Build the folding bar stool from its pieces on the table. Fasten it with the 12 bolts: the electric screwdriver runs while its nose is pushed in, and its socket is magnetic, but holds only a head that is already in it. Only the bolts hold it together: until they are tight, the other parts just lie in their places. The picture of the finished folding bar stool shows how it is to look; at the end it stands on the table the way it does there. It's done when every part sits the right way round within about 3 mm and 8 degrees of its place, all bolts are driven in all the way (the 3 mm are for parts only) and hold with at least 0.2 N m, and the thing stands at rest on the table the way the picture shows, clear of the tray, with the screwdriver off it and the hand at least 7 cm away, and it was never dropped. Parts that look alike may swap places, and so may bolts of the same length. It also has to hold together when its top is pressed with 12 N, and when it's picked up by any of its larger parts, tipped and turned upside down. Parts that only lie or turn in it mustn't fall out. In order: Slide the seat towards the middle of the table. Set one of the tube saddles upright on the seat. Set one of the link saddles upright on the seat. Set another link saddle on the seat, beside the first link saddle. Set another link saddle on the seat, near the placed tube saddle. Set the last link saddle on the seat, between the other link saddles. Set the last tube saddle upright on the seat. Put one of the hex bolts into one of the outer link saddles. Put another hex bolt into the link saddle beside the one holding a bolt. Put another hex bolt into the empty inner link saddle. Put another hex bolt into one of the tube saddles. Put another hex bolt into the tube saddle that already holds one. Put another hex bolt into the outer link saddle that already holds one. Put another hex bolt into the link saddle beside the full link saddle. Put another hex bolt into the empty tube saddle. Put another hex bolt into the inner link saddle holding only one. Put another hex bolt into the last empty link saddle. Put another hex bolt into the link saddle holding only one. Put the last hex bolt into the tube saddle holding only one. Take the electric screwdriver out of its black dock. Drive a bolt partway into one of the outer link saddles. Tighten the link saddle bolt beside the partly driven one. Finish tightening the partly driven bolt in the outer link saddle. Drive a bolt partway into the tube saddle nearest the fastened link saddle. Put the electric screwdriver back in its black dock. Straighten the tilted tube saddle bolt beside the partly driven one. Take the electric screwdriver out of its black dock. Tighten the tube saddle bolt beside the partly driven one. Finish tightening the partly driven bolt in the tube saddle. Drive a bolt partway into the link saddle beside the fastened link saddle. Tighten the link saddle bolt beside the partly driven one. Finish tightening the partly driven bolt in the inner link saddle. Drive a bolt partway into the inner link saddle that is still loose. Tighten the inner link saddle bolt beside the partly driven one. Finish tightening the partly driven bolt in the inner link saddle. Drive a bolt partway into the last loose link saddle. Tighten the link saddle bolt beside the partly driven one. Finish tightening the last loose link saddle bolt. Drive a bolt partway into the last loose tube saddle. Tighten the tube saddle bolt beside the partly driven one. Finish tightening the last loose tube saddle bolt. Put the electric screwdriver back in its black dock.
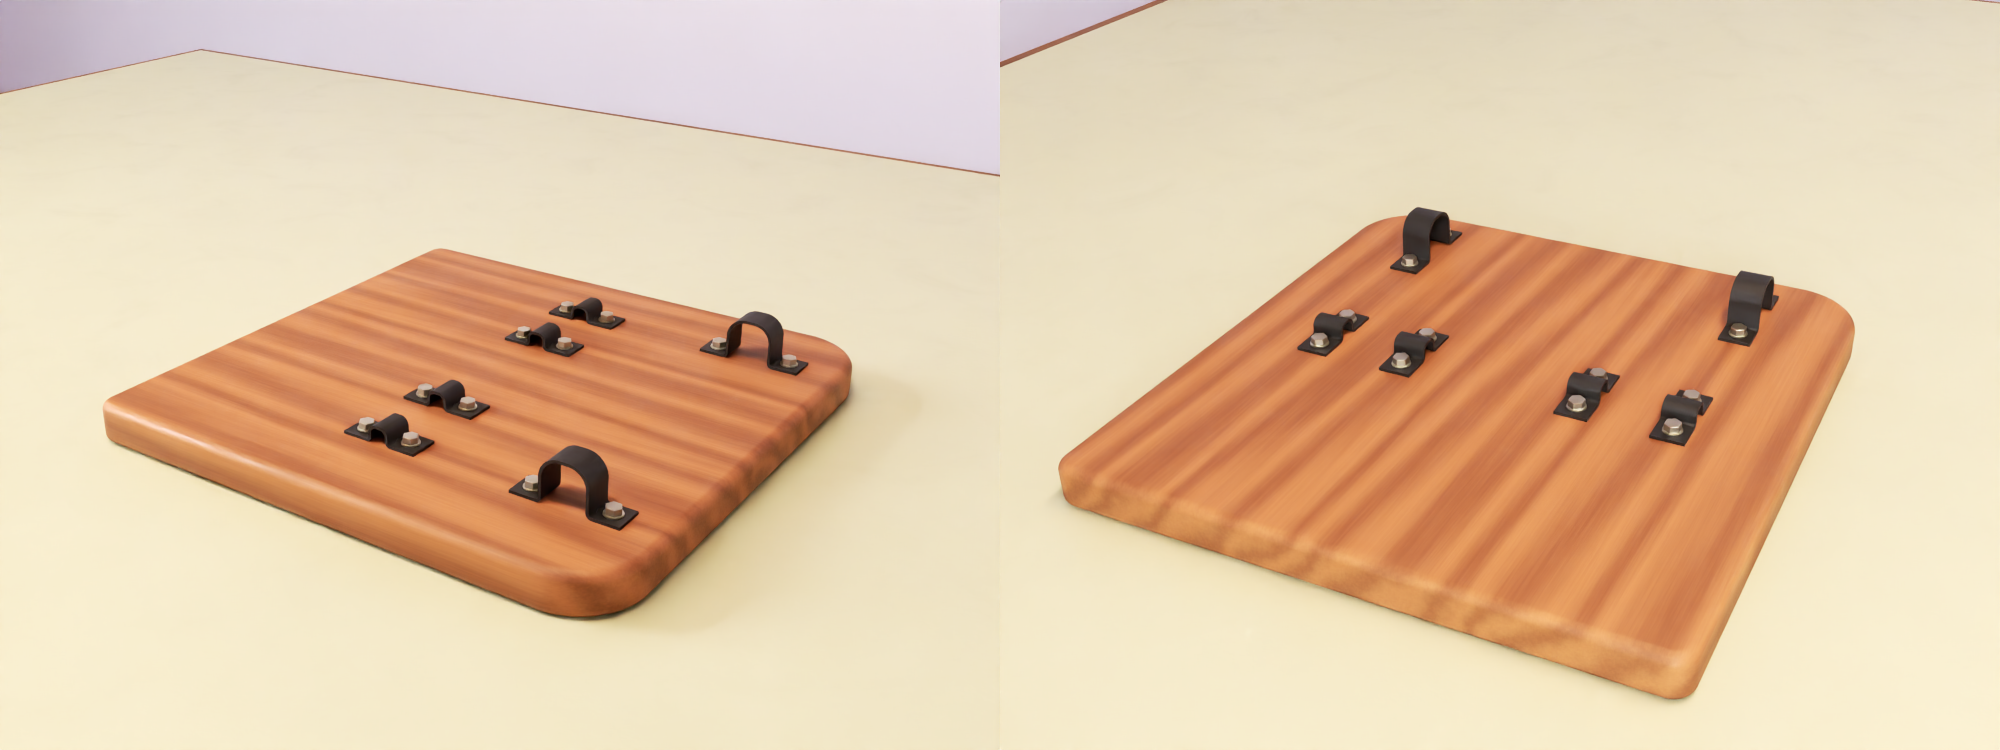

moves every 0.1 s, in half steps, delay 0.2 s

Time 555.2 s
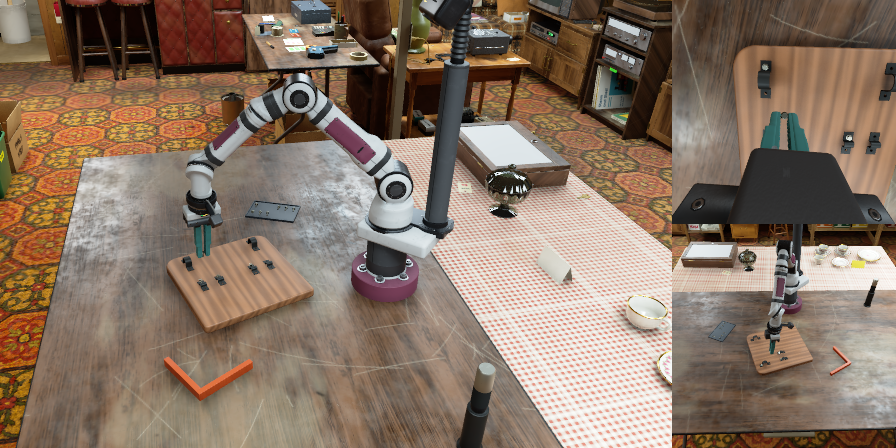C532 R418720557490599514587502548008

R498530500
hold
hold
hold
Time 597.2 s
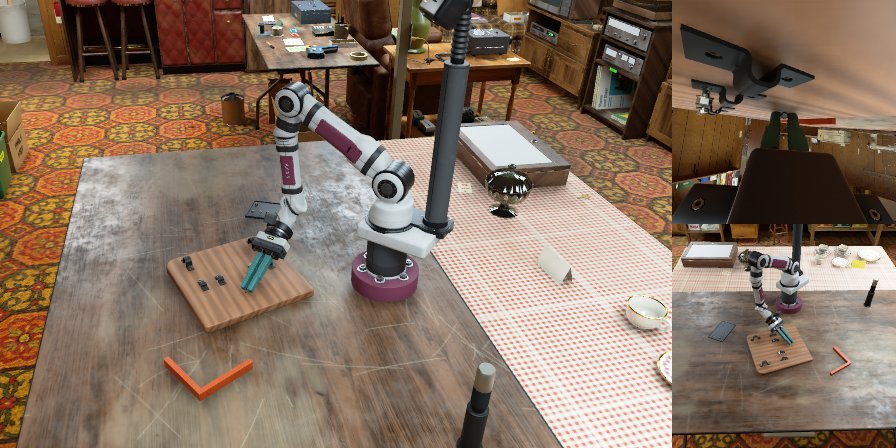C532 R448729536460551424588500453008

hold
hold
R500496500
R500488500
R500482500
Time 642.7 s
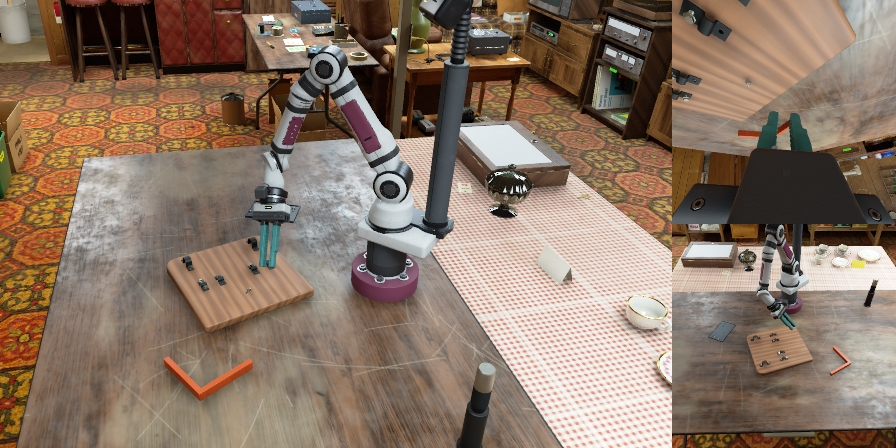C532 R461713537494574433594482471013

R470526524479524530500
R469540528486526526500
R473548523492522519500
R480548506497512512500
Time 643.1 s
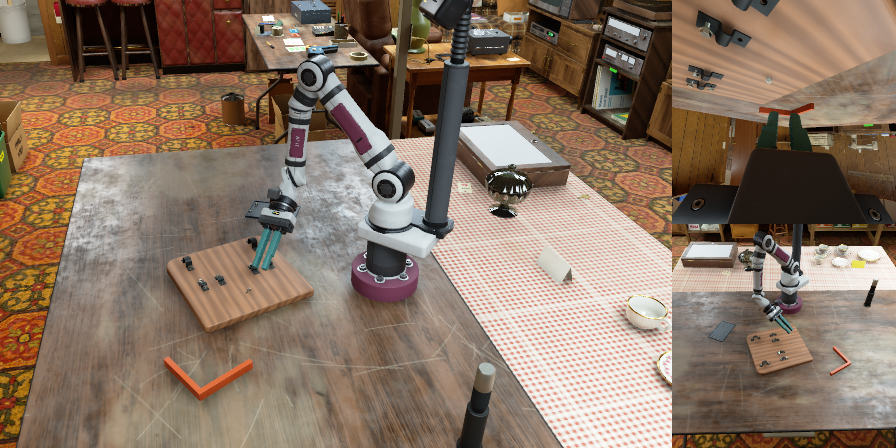C532 R456716540469557424591495459013

R491536496
R497516495502502500500
hold
hold
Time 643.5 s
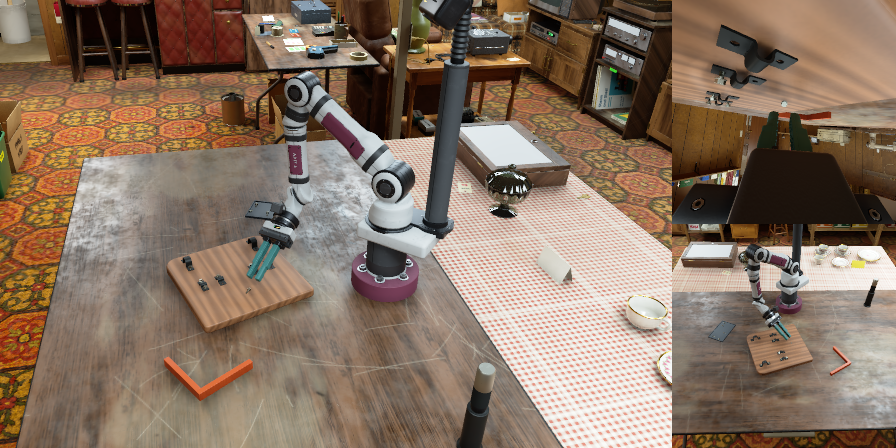C532 R452725541459552425588500452013

hold
hold
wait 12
R498504498
R496510491500502500500
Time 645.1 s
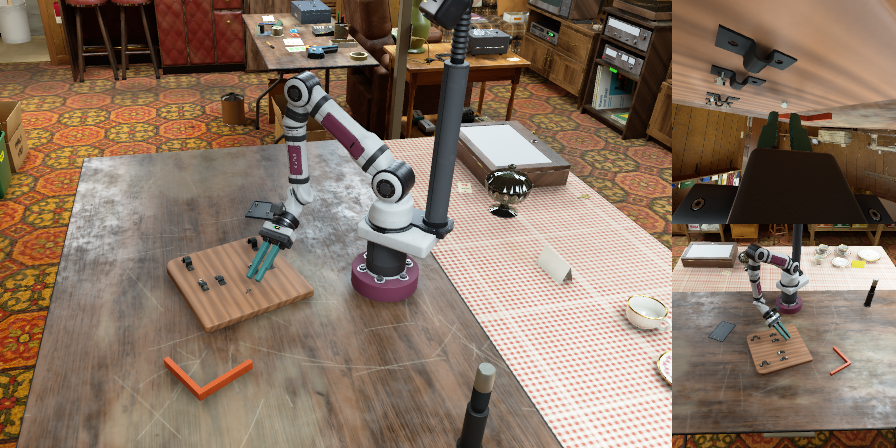C532 R452725541459552425588500452013

R491514484
R488516481500504500500
R488516481
R489514485
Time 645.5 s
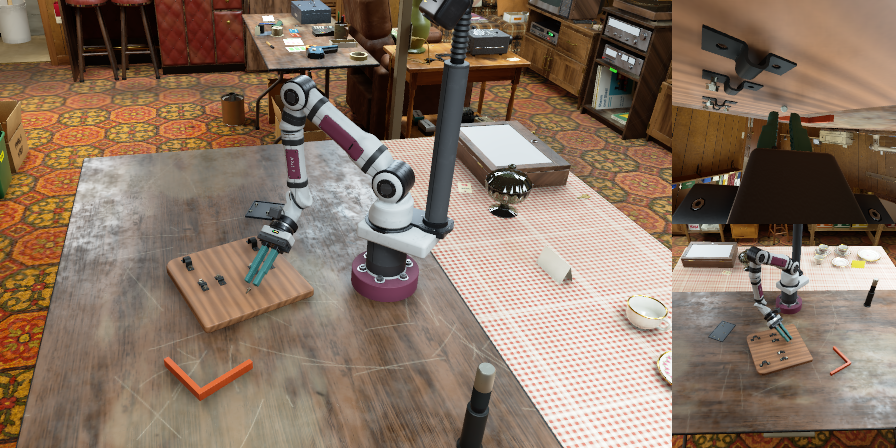C532 R451727539458552426587500451013

R494510490
hold
R498502498
hold
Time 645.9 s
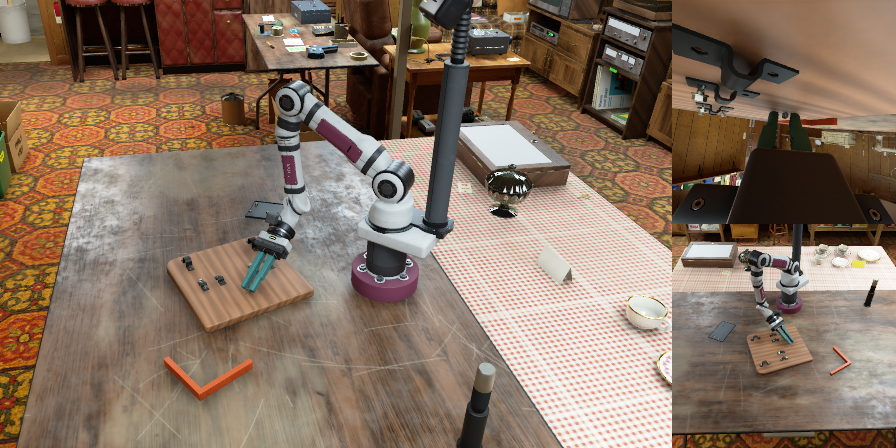C532 R449729537458552426587500450013

hold
hold
hold
hold
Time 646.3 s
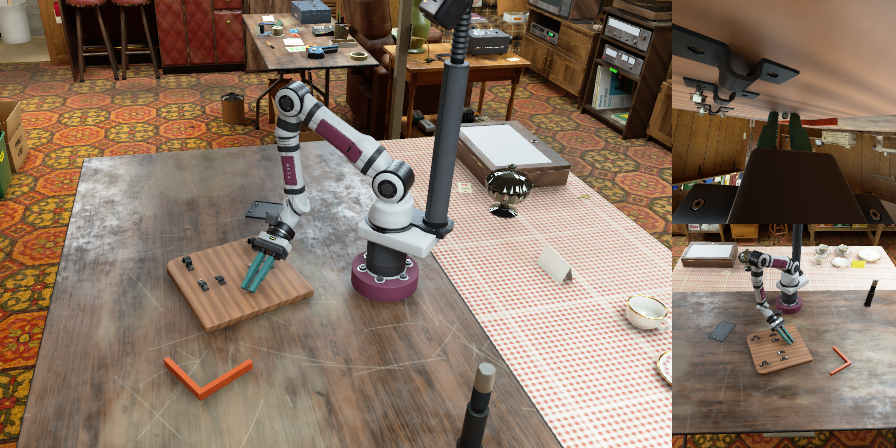C532 R449729536457552426587500450013

hold
R502502500
R502502500500500500487
hold
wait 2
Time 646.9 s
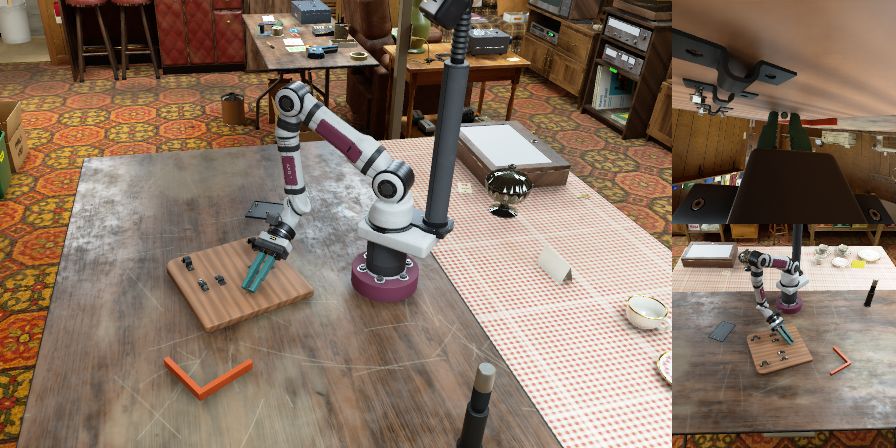C532 R449729536457552426587500450013

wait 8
R498500500
R498494502
R498486502
R500480500
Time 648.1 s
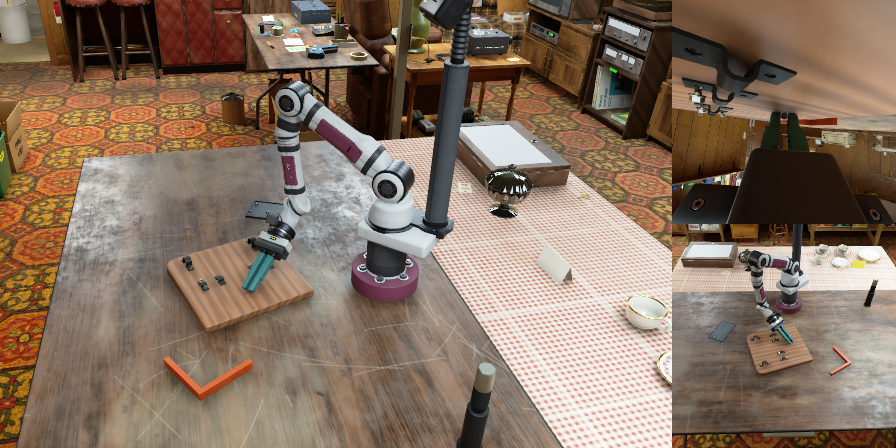C532 R449729536458552426587500450008

R500482500
hold
hold
hold
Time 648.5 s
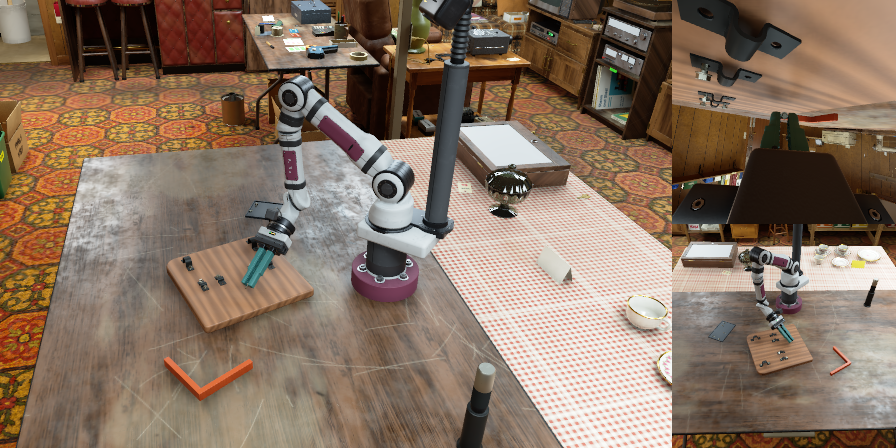C532 R449726537457552426587500450008

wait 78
R500498498
R500490498
R500478498500498500500
R504462493500494500500
R510448484502486500500
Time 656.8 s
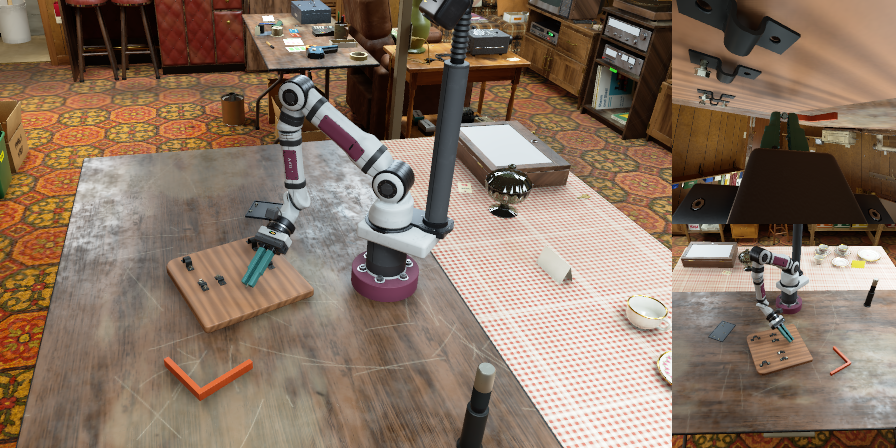C532 R449725536457552426587500450008

R525446469507468497500
R542452456511452494500
R553466463519444490500
R554482477525444487500
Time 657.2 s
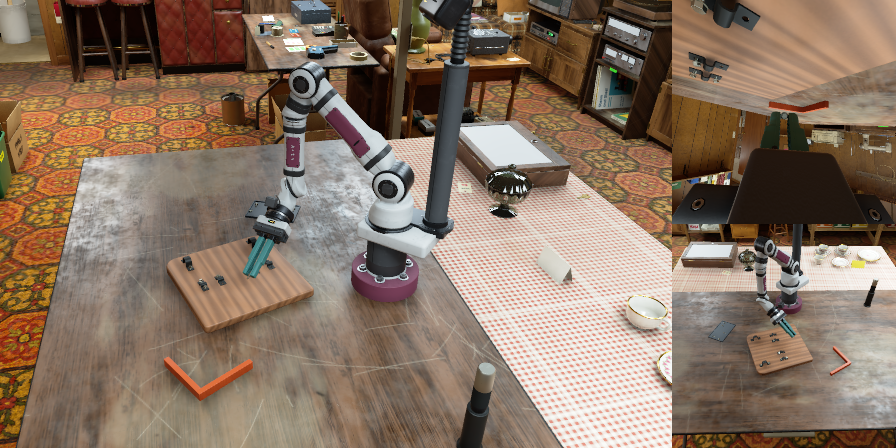C532 R452715533466555423592501460008

R546498498536446487500
R535510516543450491500
R519516535548458494500
R502520546552462497500
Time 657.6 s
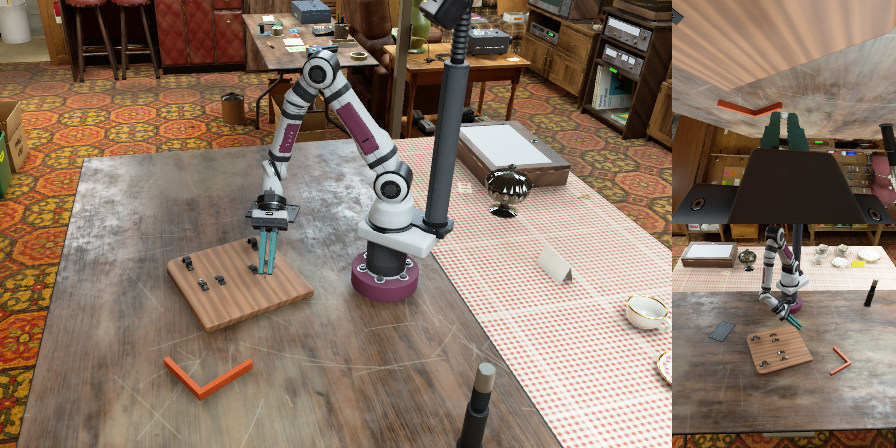C532 R463711527501571429600497498008

R483522551555466502500
R466522552558468509500
R446520550558472515500
R431516542557474521500
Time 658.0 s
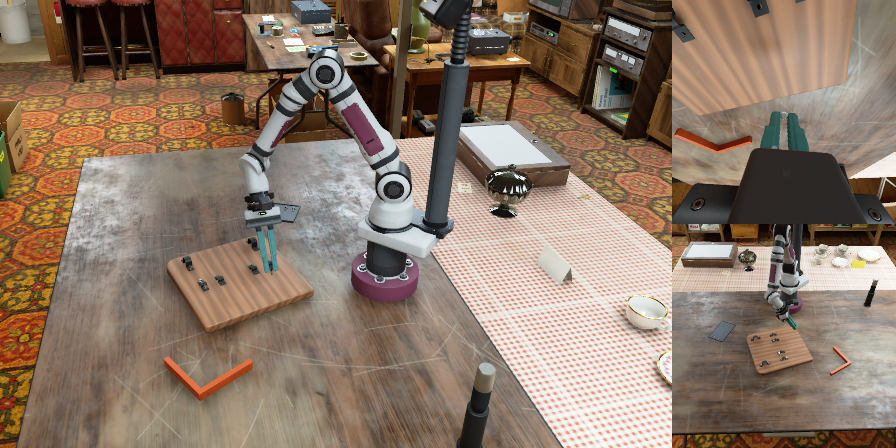C532 R464715536518590462597490524008

R415514531553472528500
R404512516550472533500
R406518498541474536500
R419526486530476531500
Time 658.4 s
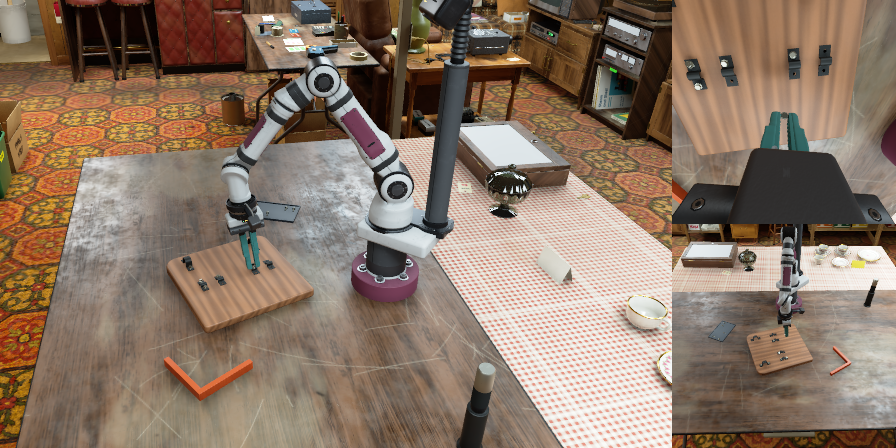C532 R450719545509600503592490539008

R450534487516482520500
R479538493506492510500
R497526497
R500510500
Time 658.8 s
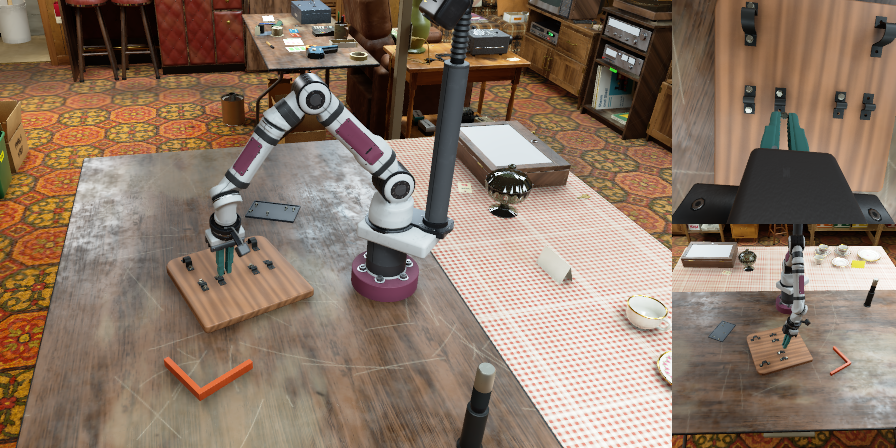C532 R434724544487596526585497552008

hold
hold
hold
hold
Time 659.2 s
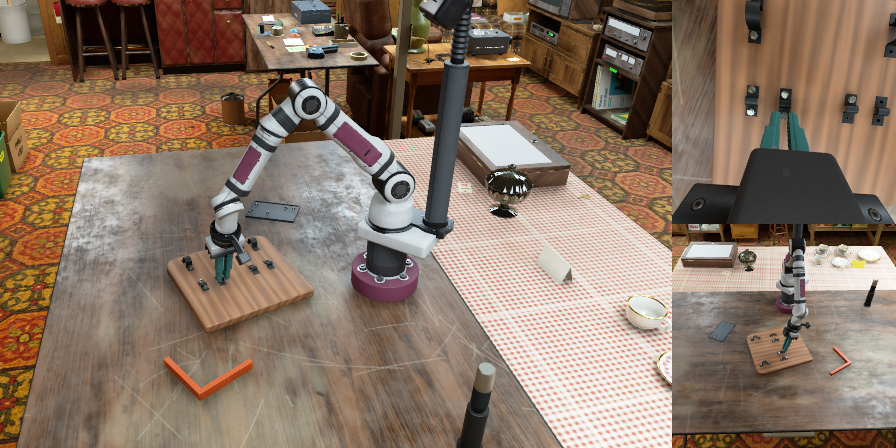C532 R434727544485595526585499553008

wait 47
R500506500
R500514502
R500512502
hold
hold
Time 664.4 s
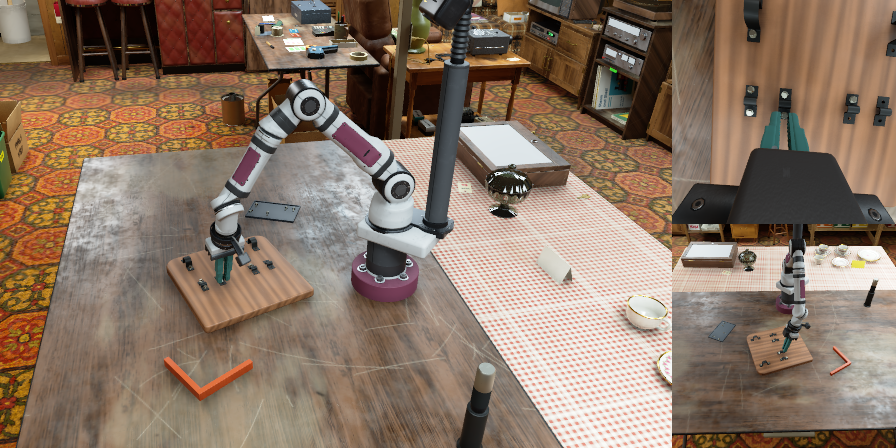C532 R434729544486596526585498553008

R500500500
hold
hold
R500502500
R500506500
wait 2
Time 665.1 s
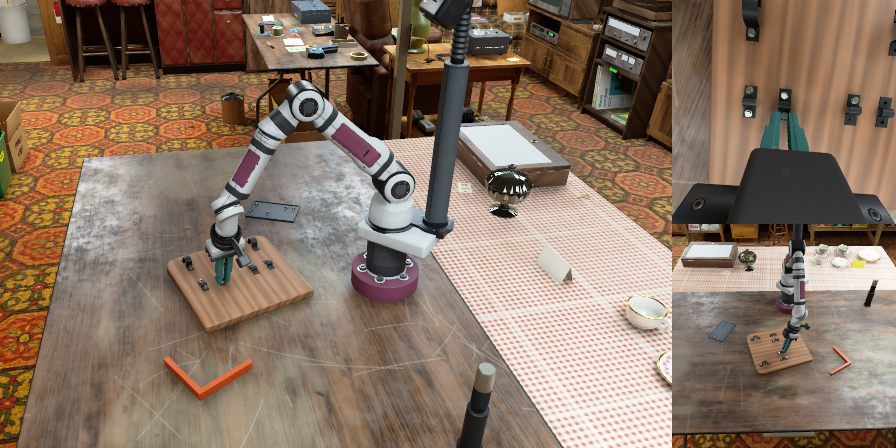C532 R434730544486596526585499553008

hold
hold
hold
hold
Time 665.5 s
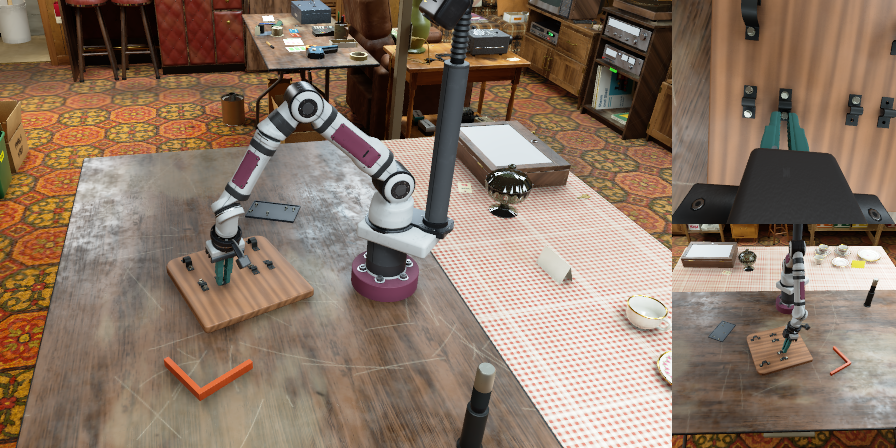C532 R434730544486596526585499553008

hold
R500502500
R500506500
R500508502
hold
